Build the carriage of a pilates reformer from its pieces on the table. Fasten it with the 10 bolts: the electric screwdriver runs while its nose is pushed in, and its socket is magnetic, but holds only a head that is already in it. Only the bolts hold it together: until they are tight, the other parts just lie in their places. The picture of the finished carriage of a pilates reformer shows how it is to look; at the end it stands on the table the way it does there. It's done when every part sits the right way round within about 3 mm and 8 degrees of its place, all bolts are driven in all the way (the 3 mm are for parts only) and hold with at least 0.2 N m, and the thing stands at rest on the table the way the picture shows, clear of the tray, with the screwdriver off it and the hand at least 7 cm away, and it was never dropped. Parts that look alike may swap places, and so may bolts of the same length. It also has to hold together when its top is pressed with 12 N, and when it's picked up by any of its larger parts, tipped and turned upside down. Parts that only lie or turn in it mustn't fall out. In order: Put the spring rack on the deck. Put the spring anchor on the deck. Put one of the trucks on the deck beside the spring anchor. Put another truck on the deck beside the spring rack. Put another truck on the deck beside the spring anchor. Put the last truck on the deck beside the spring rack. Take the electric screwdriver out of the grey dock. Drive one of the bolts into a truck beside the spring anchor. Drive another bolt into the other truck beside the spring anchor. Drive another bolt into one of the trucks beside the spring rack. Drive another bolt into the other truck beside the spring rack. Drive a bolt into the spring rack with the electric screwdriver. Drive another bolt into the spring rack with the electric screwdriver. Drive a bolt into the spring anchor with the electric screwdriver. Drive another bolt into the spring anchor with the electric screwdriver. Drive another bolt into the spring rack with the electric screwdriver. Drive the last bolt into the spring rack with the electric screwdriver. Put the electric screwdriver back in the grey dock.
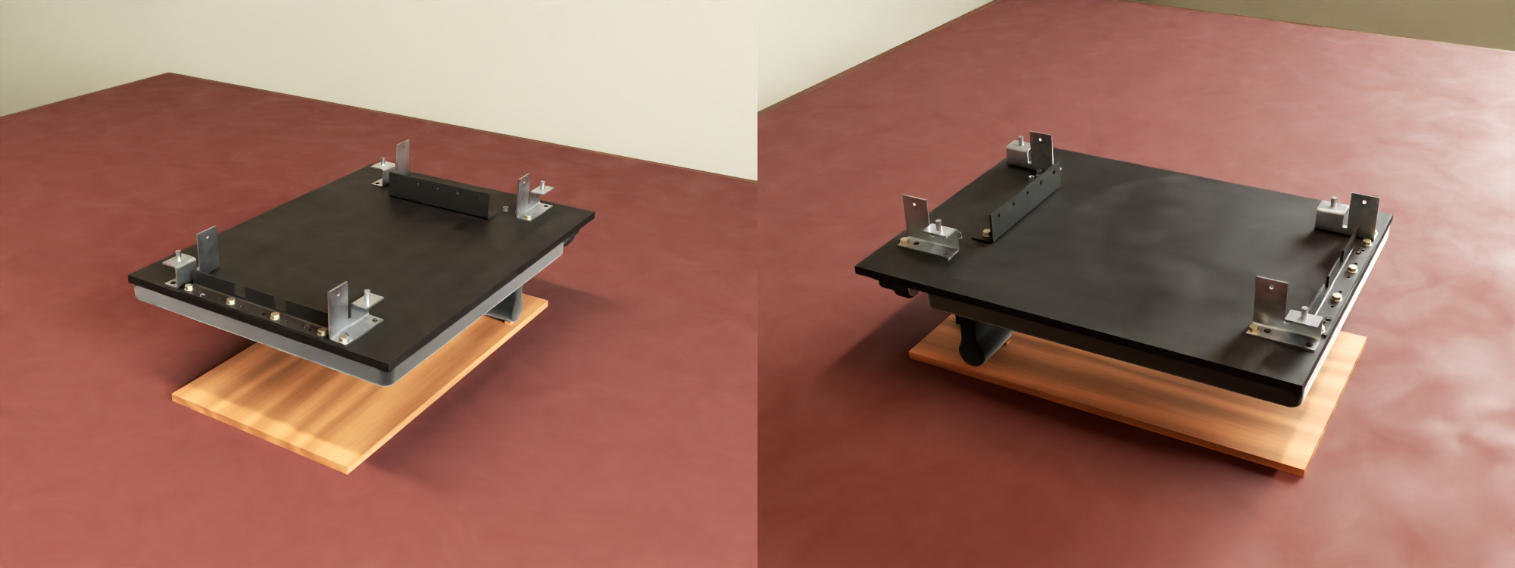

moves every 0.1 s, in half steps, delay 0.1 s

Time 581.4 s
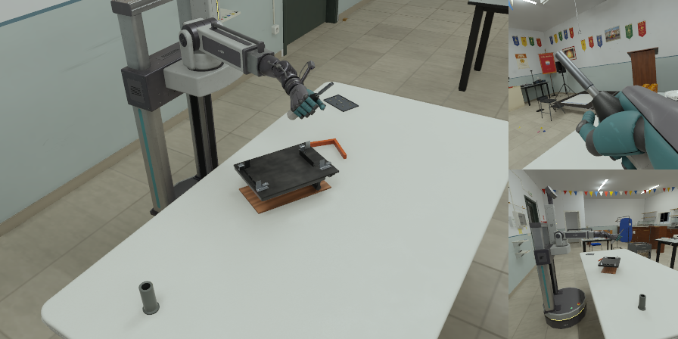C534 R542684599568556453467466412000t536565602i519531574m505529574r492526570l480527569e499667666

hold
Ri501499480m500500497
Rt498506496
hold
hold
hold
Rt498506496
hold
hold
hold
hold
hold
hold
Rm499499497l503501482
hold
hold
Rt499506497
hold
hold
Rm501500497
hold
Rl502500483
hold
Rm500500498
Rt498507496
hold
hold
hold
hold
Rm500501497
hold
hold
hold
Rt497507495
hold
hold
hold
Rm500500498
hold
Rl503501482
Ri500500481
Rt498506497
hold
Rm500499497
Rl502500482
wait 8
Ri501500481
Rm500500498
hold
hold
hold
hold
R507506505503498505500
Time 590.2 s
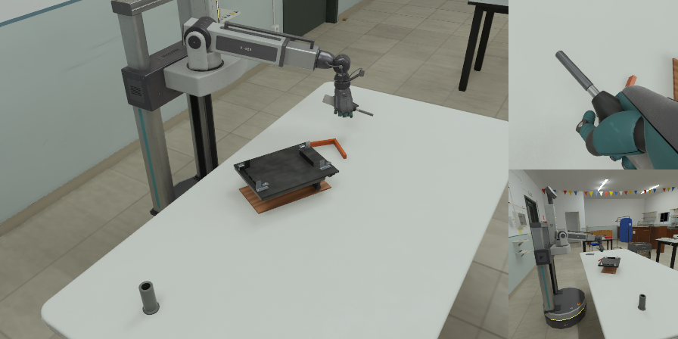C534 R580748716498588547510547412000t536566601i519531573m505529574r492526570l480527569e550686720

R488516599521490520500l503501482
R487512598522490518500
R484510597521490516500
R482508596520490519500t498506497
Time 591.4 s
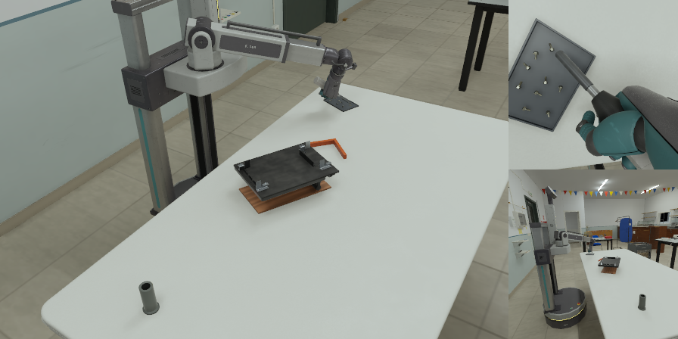C534 R565753780456553572502581442000t536565602i519531573m506529574r492526570l480527569e559696756

R489496537508498507500l502500483
R494496517505498504500i501499482
Rm499500498
hold
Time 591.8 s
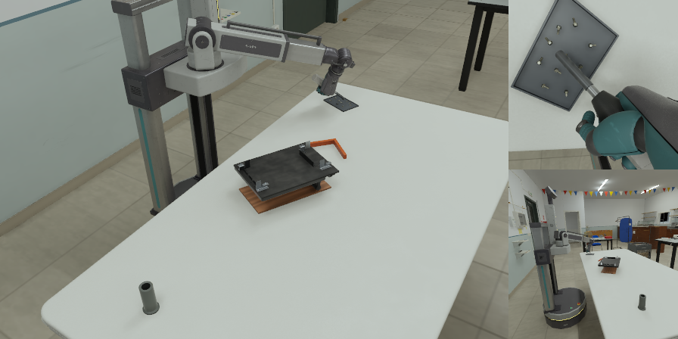C534 R562752788452547574499584446000t536565602i519531573m506529574r492526570l480527569e559698761

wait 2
R501498497499500498500
hold
Rm501500497
R501498497497500499500
hold
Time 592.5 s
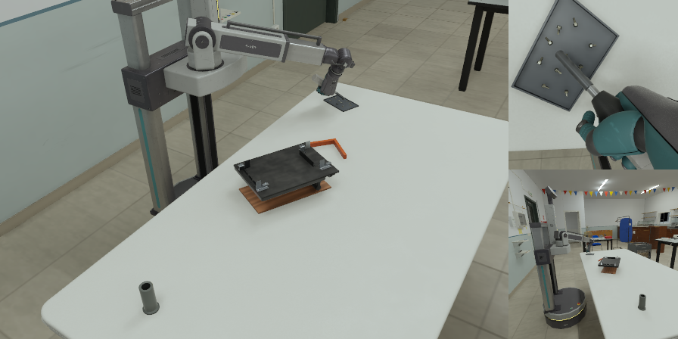C534 R562752787452547574499584446000t536565602i519531573m505529574r492526570l480527569e559698761

hold
Rl503501482
hold
hold
hold
hold
hold
hold
Rm500500498
hold
Rt499506496
hold
hold
Rl502500483
hold
hold
Rm499500498
Ri500500482
hold
Rt498506496
hold
hold
Rm501499497
Rt497506497
hold
Ri500499483l503501482
hold
Rm500500498
hold
hold
Rr500503482
hold
hold
Ri501499483
hold
hold
Rl502500483
hold
hold
hold
hold
hold
Rm500501497
hold
hold
hold
hold
hold
Rm500500497l503501482
hold
hold
hold
Rm500499498
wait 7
Rl502500483
hold
Rm500500497
Rt498506497i500499484r500503483
hold
hold
hold
Rt498506496
hold
R501500497
R506504499499500498500
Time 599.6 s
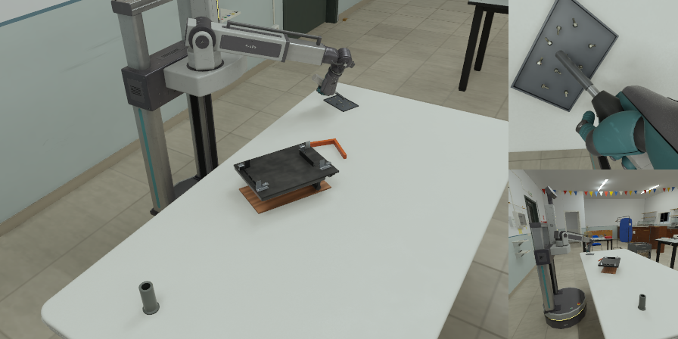C534 R562752787452548574499584445000t536565602i519531573m505529574r492526570l480527569e559698762

R511508498
R512508500l503501482
R509506499
hold
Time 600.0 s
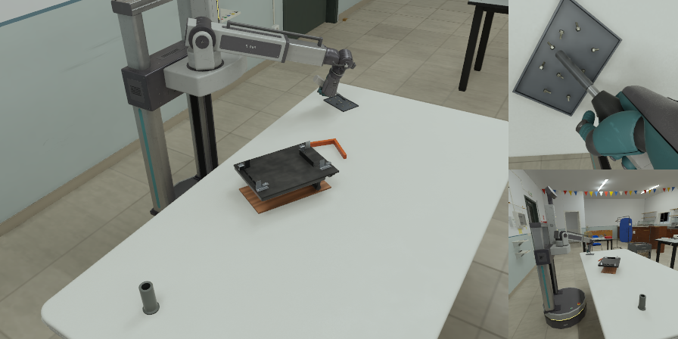C534 R564754788452548574500584445000t536565602i519531573m505529574r492526570l480527569e561699762

R501500497i501499484
R501498497499500498500
hold
Rr499503483
hold
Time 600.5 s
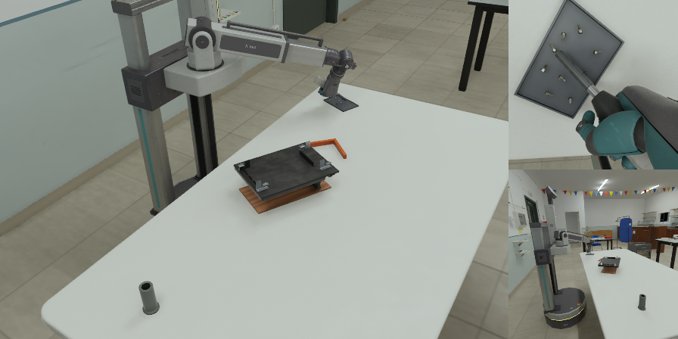C534 R565755788453548574500584445000t536565602i519531573m505529574r492526570l480527569e561700762

hold
hold
Rm500500498
hold
hold
Rl502500483
hold
hold
Rr500503483
Ri500499484
hold
hold
hold
hold
Rl503501482
hold
hold
hold
hold
hold
hold
Ri501499484
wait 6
Rl502500483
hold
Rm500500497
hold
Rr500503482
hold
Ri500499485
hold
hold
hold
Rl503501482
hold
hold
hold
hold
hold
R501500502500502500500
R504500507500508500500
R506500510498510501500i501498485
R508500509500510500500
R506500506500508500500
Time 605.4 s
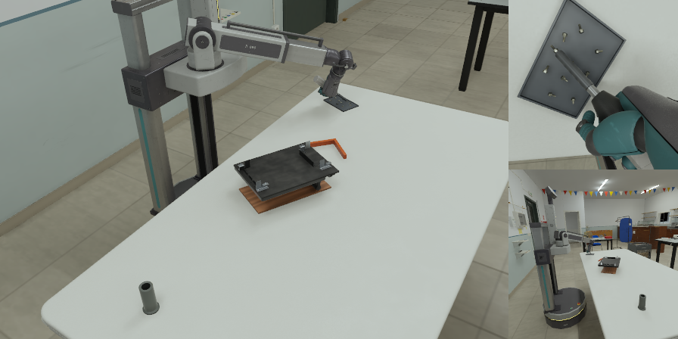C534 R565755790456548576497584445000t536565602i519531573m505529574r492526570l480527569e561700763

R503500501m501500498
hold
hold
Rl502500483
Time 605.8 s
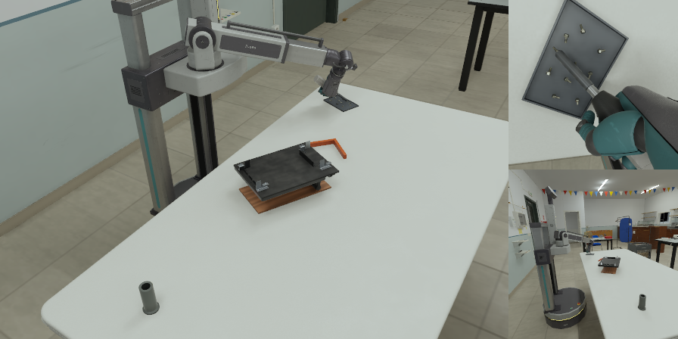C534 R566756791458547577495584446000t536565602i519531574m505529574r492526570l480527569e561701763

hold
Rm500500498
hold
Ri500499485
hold
hold
Rm499500498
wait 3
R501500497l503501482
R502504499
R502506499i501499485
R502504499m501500497
R501500497
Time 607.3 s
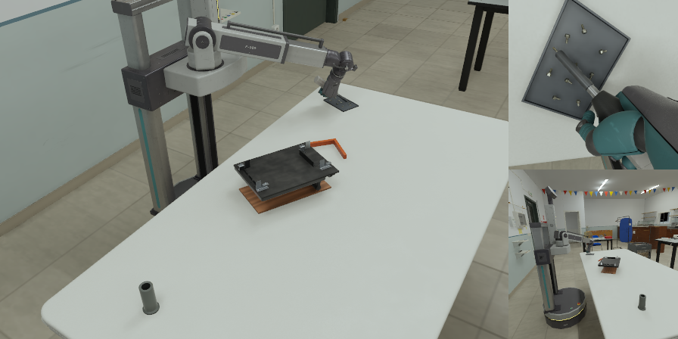C534 R567757791458547577495584446000t536565602i519531573m505529574r492526570l480527569e562702763

hold
hold
hold
hold
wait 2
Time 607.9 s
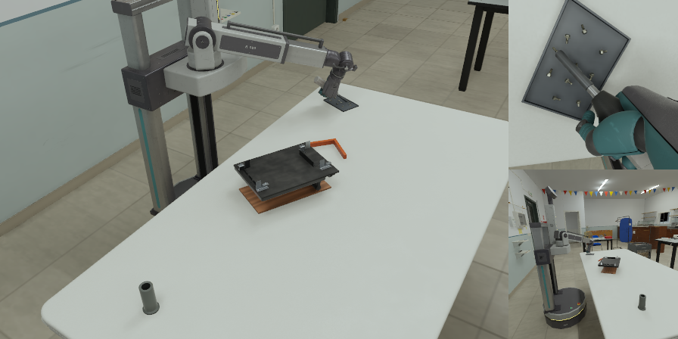C534 R567757791458548577496584446000t536565602i519531573m506529574r492526570l480527569e562702763

hold
hold
Rm500499498
Ri500499485
Rl502500483
hold
hold
hold
Rm499500497
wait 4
Rm500500498
Ri501499485
Rm501500498l503501482
Rr499503483
hold
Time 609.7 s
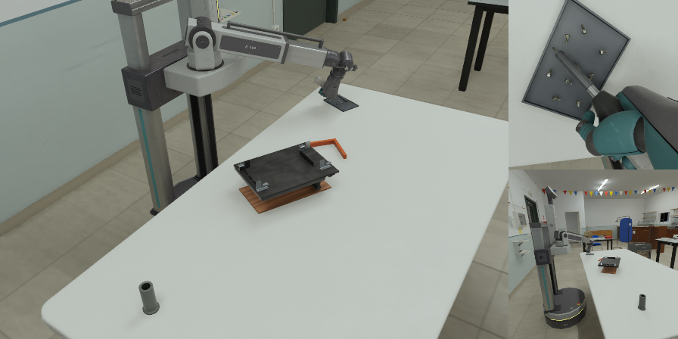C534 R567757791458548577496584446000t536565602i519531573m506529574r492526570l480527569e562702763

hold
R501498497
hold
hold
hold
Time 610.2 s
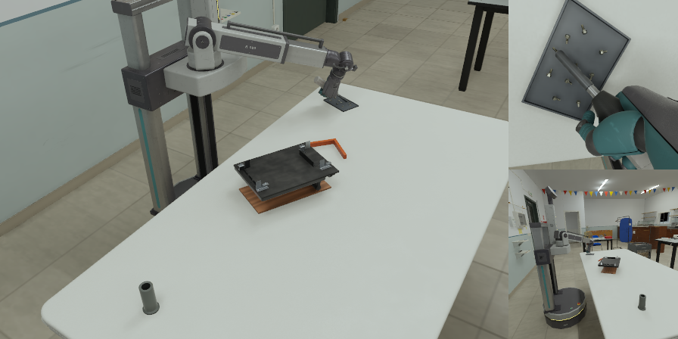C534 R567757791458548577496584446000t536565602i519531573m506529574r491526570l480527569e562702763

Rr500503483
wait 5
Rt499506496
Ri500499485
R502500499498502501500
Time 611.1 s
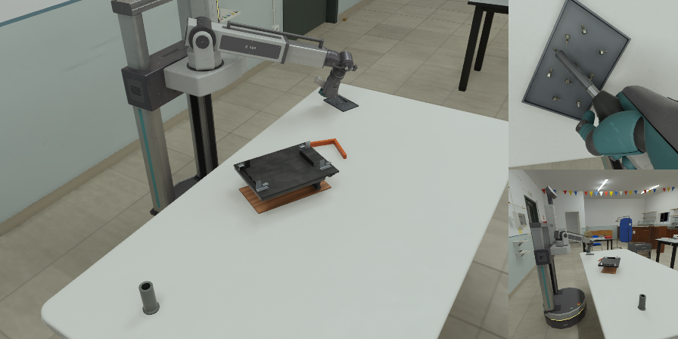C534 R567757791458548577496584446000t536565602i519531573m506529574r492526570l480527569e562702763

R501500502498504501500
R501500502500504500500m500501497l502500483
R501500502500506500500
R502500503
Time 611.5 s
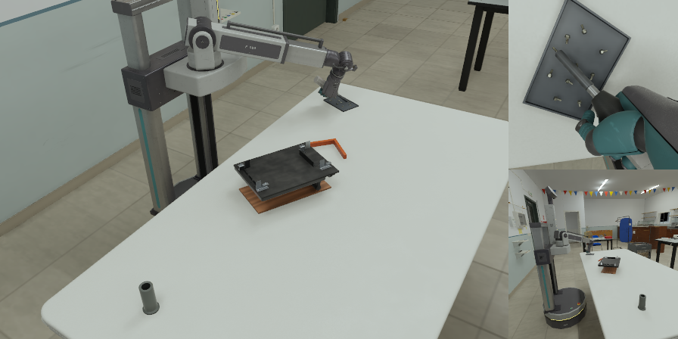C534 R567757792460548578495584446000t537565601i519531573m506529574r492526570l480527569e561702763

R502500503499504503500
Rt498506497
hold
Rm499500498
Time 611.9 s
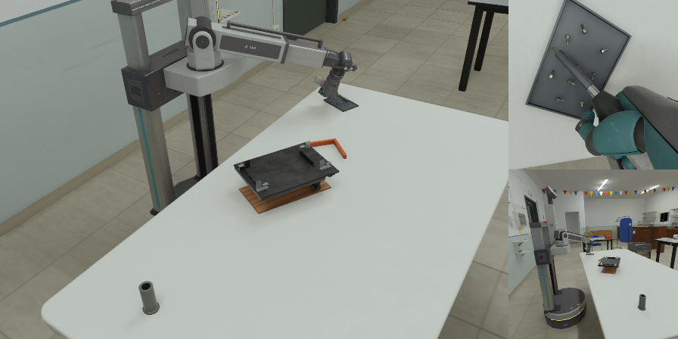C534 R567757793462548579493584446000t537565602i519531573m506529574r492526570l480527569e561702764

Rt497507496
hold
hold
Rm500499497
Rl503501482
Rm501499497
hold
hold
Rm500500498
Ri501499486
Rr500503482
hold
hold
hold
Rl502500482
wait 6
Rl503501482
hold
hold
hold
hold
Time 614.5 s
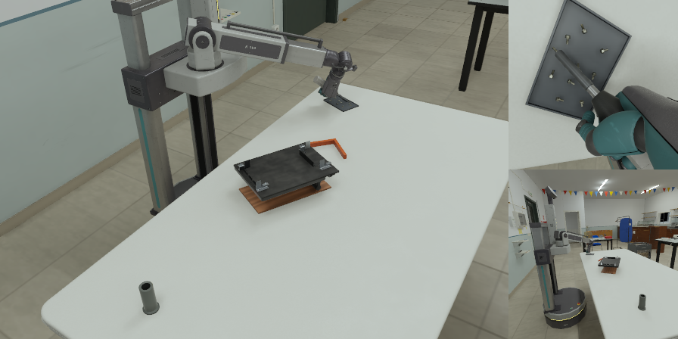C534 R567757792462548579493584446000t536565602i519531573m505529574r492526570l480527569e561702764

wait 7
Rl502500482
hold
hold
hold
Ri500499486
hold
hold
hold
Rl503501482
hold
hold
hold
Rm501500498
Ri501499486
hold
hold
hold
Rt497507495m500500498
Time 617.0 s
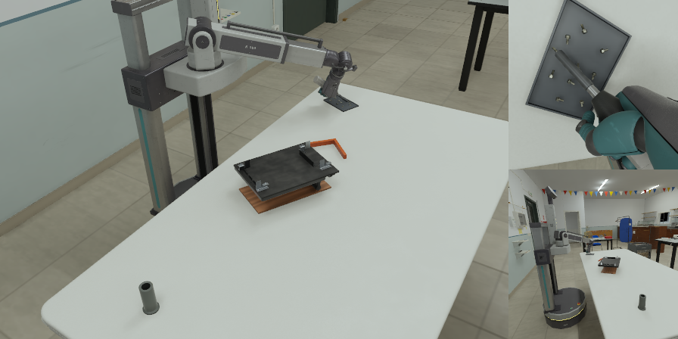C534 R567757792462548579493584446000t536565602i519531573m506529574r492526570l480527569e561702764

hold
hold
hold
Rl502500482
Rm499500498
Rt498506497
hold
hold
hold
hold
Rl503501482
Rm501500497
hold
hold
hold
hold
Ri500499486
hold
hold
hold
Rm500500498
hold
hold
Rl502500482
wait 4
R503498498
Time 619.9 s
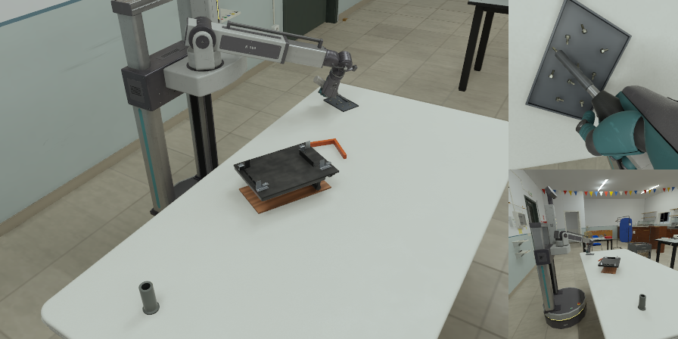C534 R567757792462548579493584446000t536565602i519531573m506529574r492526570l480527569e561702764

R507498500
R504506500502500492500l503501482
R498516497505500481500i501499487
R494522494507500475500
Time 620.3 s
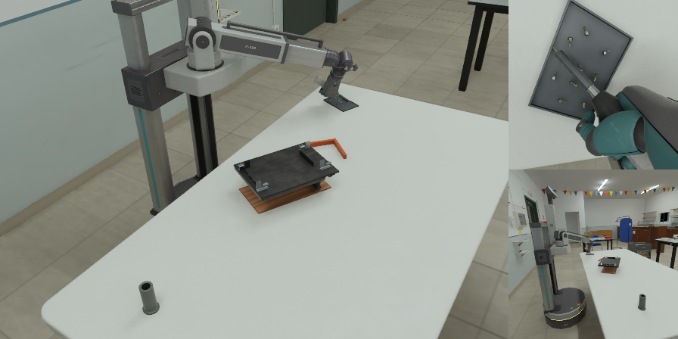C534 R568758793464548580495584446000t536565602i519531573m506529574r492526570l480527569e560702764

R495524496504500475500
R497518495493494481500
R498510492482488489500m499499498
R501502495492494498500
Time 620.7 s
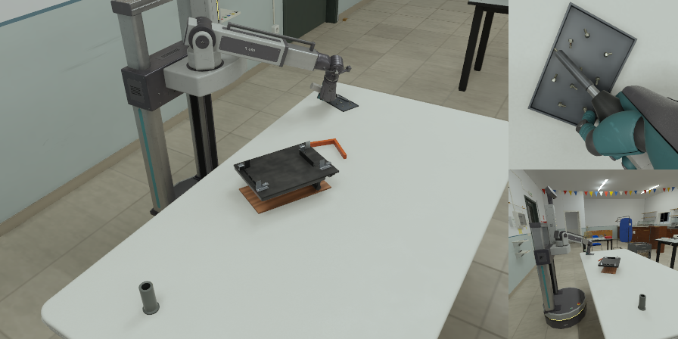C534 R567763792472553580511585448000t536565602i519531573m506529574r492526570l480527569e551705763

R504494502512506505500
R506490506523514508500
R507490508526514508500
R504496502509504504500m501500498
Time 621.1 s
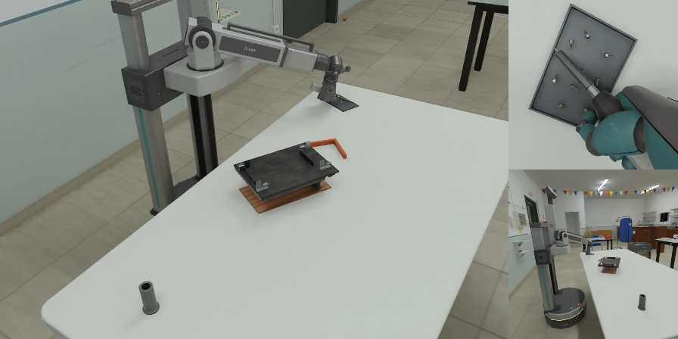C534 R567762793474550583510587451000t536565602i519531573m505528574r492526570l480527569e551705761

R502504496490492499500
R499502494486490499500
R494496497
R486490496t498506496
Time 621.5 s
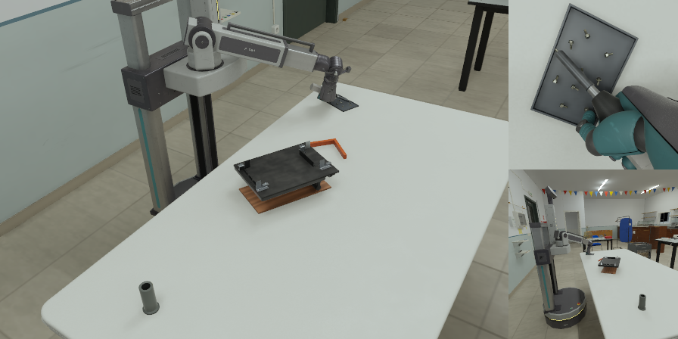C534 R567762793474550583510586451000t536565602i519531573m506529574r492526570l480527569e551705761

R480482493l502500482
R478478490498498501500
R479480491
R488488495
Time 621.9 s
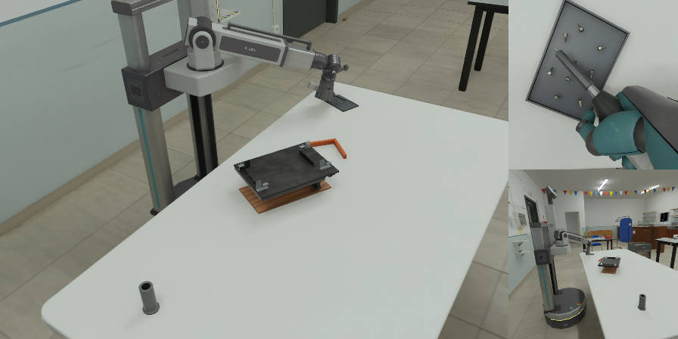C534 R564760792473550582510586450000t536566601i519531573m506529574r492526570l480527569e548702761

R496494498
Rr500503483l503501482
hold
hold
Rm500501497
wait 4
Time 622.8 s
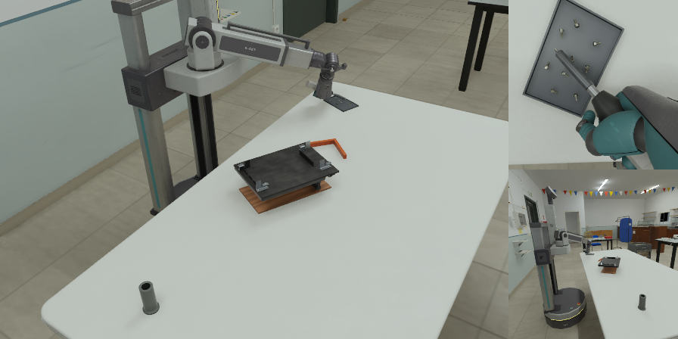C534 R562758791472550582510586450000t536566601i519531573m506529574r492526570l480527569e546701761

hold
Rm500500498
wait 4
Ri500500487m500499498
hold
hold
hold
Ri500499487
Rt498506497
hold
hold
Rl502500482
Ri501499487
hold
Rm500500497
hold
